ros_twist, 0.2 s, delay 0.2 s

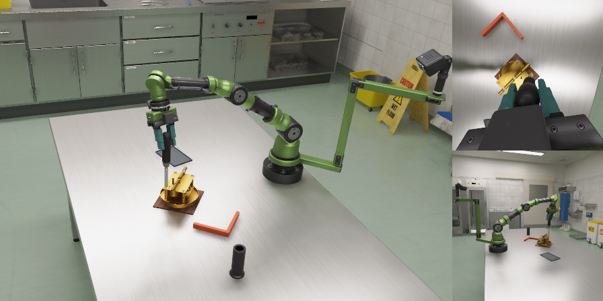R 425 -331 268, 13 25 -96, 89 -46 0, 38. Camera 1715 333 1079, -82 -28 -50, -36 93 7

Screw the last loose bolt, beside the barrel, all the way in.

twist: {linear: {x: -0.001, y: -0.001, z: -0.007}, angular: {x: 0.00, y: 0.00, z: 0.00}}
gripper: {position: 0.000}
